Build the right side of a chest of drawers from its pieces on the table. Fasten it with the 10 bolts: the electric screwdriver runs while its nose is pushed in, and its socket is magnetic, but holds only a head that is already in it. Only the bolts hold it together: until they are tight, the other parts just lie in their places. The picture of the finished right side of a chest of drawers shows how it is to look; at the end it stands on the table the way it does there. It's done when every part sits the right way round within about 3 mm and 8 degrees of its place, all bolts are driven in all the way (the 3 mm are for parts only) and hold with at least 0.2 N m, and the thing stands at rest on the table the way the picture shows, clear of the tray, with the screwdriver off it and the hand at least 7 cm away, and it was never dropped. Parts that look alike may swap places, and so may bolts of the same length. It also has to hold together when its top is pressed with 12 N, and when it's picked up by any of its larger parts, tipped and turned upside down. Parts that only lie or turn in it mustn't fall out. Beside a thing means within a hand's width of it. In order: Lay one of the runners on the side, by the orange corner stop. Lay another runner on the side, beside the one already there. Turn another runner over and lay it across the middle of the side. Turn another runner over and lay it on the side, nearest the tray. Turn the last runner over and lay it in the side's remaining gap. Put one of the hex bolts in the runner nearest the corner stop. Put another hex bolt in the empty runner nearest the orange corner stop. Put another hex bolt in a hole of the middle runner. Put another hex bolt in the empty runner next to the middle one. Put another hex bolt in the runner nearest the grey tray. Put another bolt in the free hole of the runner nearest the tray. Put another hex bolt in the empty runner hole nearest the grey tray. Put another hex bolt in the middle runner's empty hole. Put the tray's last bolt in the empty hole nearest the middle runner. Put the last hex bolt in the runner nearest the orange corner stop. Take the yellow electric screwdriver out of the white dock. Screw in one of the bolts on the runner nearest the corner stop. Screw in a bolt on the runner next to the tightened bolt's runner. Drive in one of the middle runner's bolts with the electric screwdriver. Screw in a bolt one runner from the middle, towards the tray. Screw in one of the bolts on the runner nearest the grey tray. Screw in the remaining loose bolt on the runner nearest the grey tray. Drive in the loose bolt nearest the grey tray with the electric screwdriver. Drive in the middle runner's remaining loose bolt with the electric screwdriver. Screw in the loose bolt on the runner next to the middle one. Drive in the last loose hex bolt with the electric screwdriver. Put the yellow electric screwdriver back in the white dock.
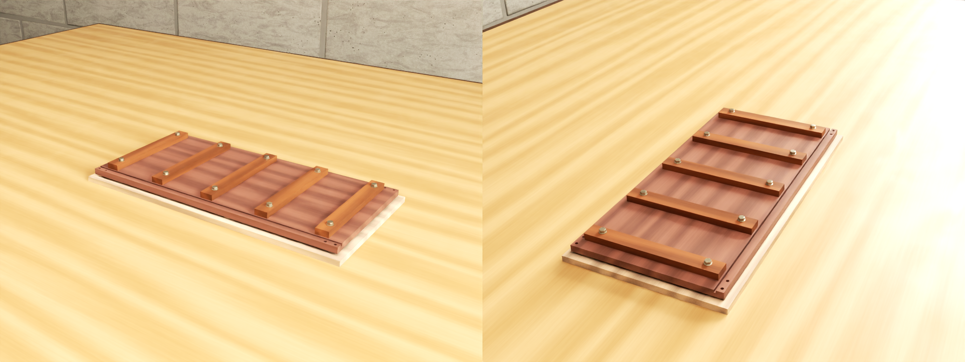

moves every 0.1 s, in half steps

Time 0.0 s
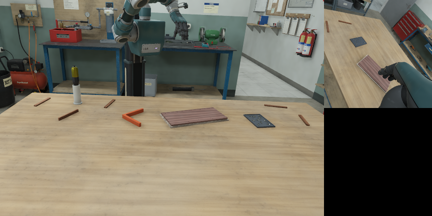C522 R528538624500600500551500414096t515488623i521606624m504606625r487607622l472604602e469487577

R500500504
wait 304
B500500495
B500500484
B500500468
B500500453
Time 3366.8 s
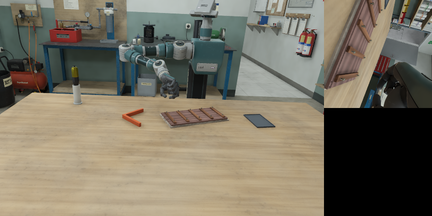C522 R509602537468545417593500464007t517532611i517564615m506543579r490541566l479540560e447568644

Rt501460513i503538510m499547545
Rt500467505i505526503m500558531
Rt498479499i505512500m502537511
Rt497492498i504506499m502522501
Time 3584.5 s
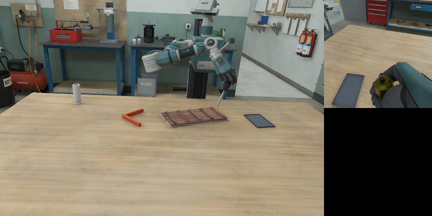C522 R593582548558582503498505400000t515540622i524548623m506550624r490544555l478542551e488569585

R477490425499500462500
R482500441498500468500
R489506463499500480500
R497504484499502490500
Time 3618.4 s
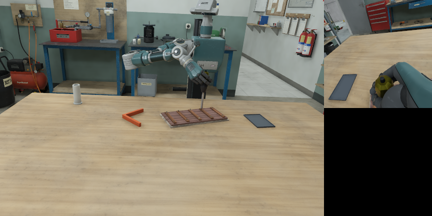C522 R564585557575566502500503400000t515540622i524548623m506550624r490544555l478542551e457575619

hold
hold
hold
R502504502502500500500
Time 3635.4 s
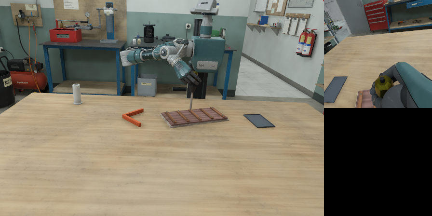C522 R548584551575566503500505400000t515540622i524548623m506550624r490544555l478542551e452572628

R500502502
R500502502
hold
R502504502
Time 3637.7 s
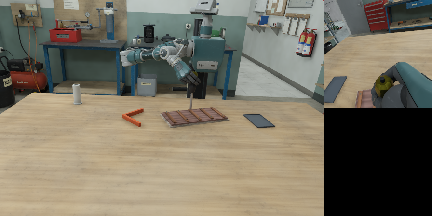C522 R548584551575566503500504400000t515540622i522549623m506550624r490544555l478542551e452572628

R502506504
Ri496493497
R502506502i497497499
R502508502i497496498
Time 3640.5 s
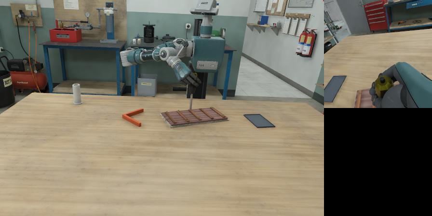C522 R548586551575566503500504400000t515539622i525547623m506550623r490544555l478542551e452573629

R504506502i496496498
Ri496493497
Ri496491496
R502506504i497488494
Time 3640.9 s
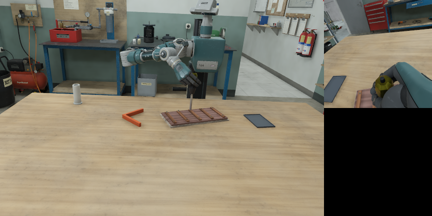C522 R548586551575566503500504400000t515540622i523549624m506550623r490544555l478542551e452573628

R502508504i497487494
Ri496489495
Ri496498499
Ri496494497
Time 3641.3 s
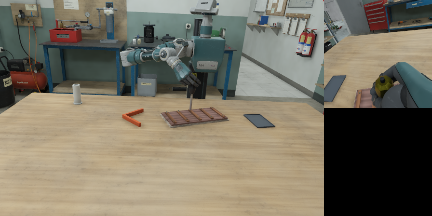C522 R548586551575566503500504400000t515540622i522549623m506550623r490544555l478542551e452573629

R504508502i497487493
hold
Ri497488495
R502506502i497493498
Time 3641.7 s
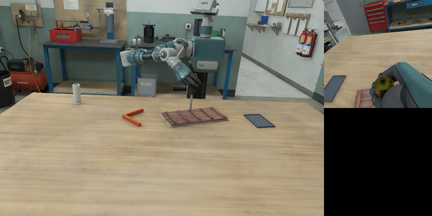C522 R548586551575566503500504400000t515540622i525547622m506550623r490544555l478542551e452573629

R502506502i497495498
Ri496495498
Ri496491496
Ri496490495
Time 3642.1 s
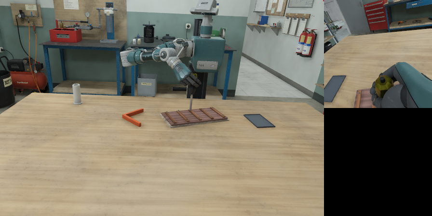C522 R548586550575566503500504400000t515540622i524549624m506550623r490544555l478542551e452573629

R502508504i496488494
hold
Ri497488494
Ri497487494
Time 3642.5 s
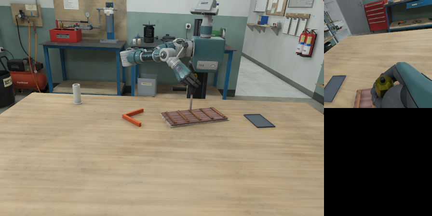C522 R548587551575566503500504400000t515540622i522549623m506550623r490544555l478542551e452573629

hold
Ri497490495
Ri496495498
hold
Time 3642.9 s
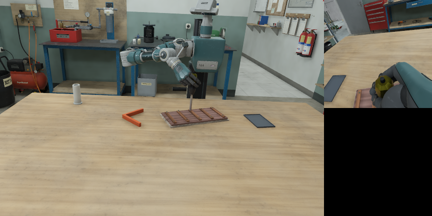C522 R548587551575566503500504400000t515540622i524547623m506550623r490544555l478542551e452573629

Ri497490496
Ri497487494
hold
R504506502i496490496
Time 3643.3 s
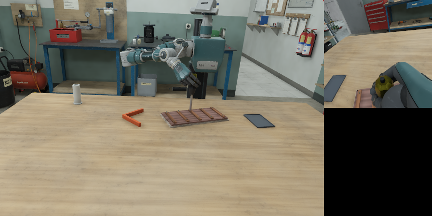C522 R548587551575566503500504400000t515540622i523549623m506550623r490544555l478542551e452573629

Ri497489495
Ri497488494
Rm499484489
Ri496491496
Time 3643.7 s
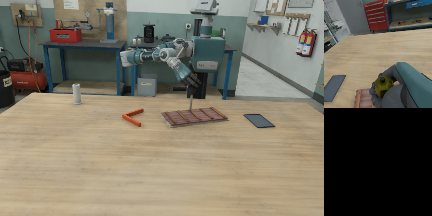C522 R548587550575566503500504400000t515540622i525547623m506550623r490544555l478542551e452573629

R502506502i496495498
Ri496494497m499484488
Ri496489495
Ri497487494m499484489
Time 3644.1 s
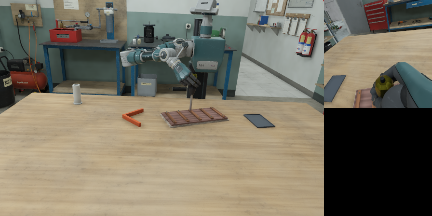C522 R548587550575566503500504400000t515540622i522549623m506550623r490544555l478542551e452573629

Ri497485493
Ri498481490
Ri498482491
Ri497488494
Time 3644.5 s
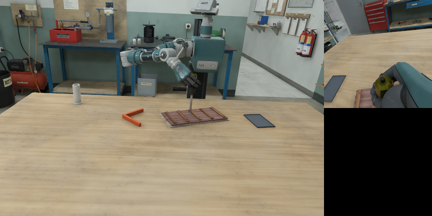C522 R548587550575566503500504400000t514539622i523548623m506550623r490544555l478542551e452573629

Ri497490496
R504502502i497491496
R504494504500500502500i497490495
R512494503501500508500i497486493e503492488
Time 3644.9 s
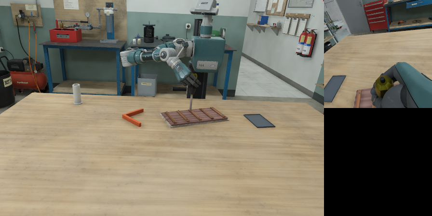C522 R548586550575567503500504400000t515540622i522549624m506550624r490544555l478542551e452573628

R524498504501500516500
R534502504501500522500i497488494
R538504503500500526500
R538506503500500526500i497490496
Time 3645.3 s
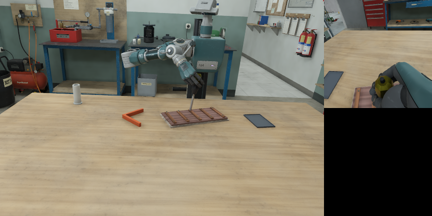C522 R553587551565576503499505400000t514539622i525547622m506550624r490544555l478542551e456573620

R536506502500500526500i497497499m499484488
R536508502500500526500
R536510502500500526500i496490496
R536510502500500526500i496488495
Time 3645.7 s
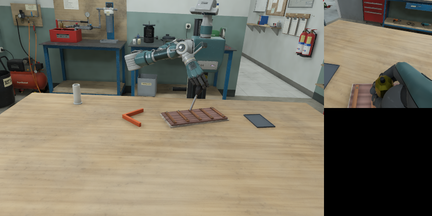C522 R559590551551586503499504400000t514540622i523550624m506550623r490544555l478542551e463573608

R534508502500500526500i496487494m499484489
R524496500499500520500i497484492
R508476499i498481490
R482460495500502496500t498529486i499479489m499485490
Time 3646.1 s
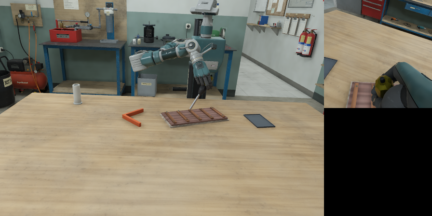C522 R563590550539592503498504400000t514539622i521550624m505550623r490544555l478542551e470572600

R451456487501500482500i498484492m499485489
R427464481500500470500i497488494
R414472478500500464500m499484488
R414478480499500462500t498529485i497490495
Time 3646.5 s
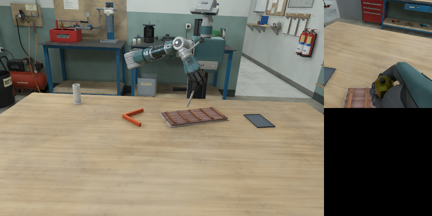C522 R551582547555584503499505400000t514539622i525546622m506550623r490544555l478542551e460571613

R412484480497500462500i497500500
R421492483498502466500t499530485i497499500
R437500486498502474500i497492496m499484489
R461504491499500484500t498528486i496488494m499485489
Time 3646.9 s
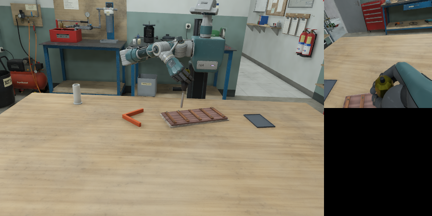C522 R536580543573568502499504400000t514540622i523550624m505550623r490544555l478542551e452571629

Ri496487494
Ri497487494m499484489
Ri499481490
hold
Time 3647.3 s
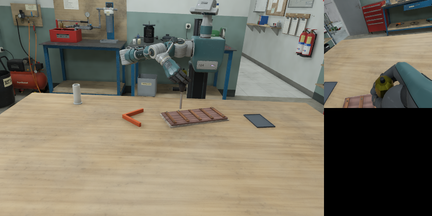C522 R534581542575566502500504400000t514539622i524547623m505550623r490544555l478542551e451571631

Rt498529485i497493497
Rt499530485i498493497
Ri498492496m499485489
Ri497490495
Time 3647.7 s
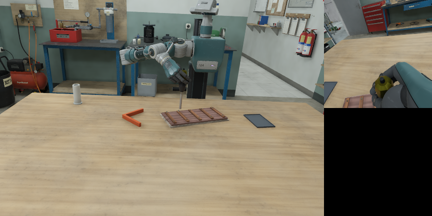C522 R534581542575566502500504400000t514539622i524548623m505550623r490544555l478542551e451571631

Ri497492496
Ri497493497m498484488
Ri497490495
Ri497490496
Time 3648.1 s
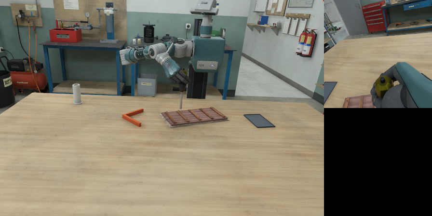C522 R534581542575566502500504400000t514539622i521549623m506550623r490544555l478542551e451571631

Ri497488494
Ri498486493m498484489
Ri497490495
Ri497499500m498484488
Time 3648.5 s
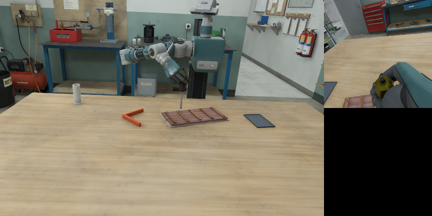C522 R534581542575566502500504400000t514539622i523547623m506550623r490544555l478542551e451571631

Ri498492497
Ri497489495
Rm498484489
Ri497491496
